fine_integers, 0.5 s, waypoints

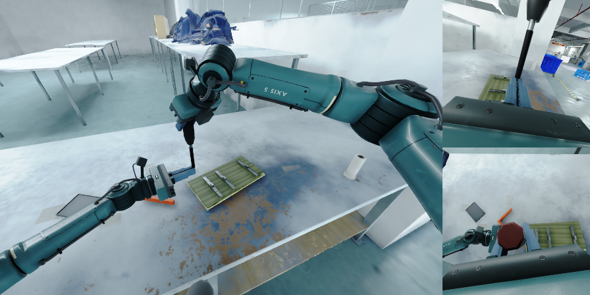R 550 48 1090, 50 40 -77, 63 -78 0, 30. L 537 48 925, 42 -91 0, -91 -42 0, 2. Base. Camera 117 -9 1306, 82 -8 -57, -10 -99 0
54990,4783,109046,-26002,-9217,-9460,2957,53692,4820,92457,15199,-9736,15169,250,0,0,0

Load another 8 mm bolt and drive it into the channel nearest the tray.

54903,4798,108882,-25995,-9206,-9419,103,53687,4827,92218,15202,-9743,15160,1772,-1,6,-2
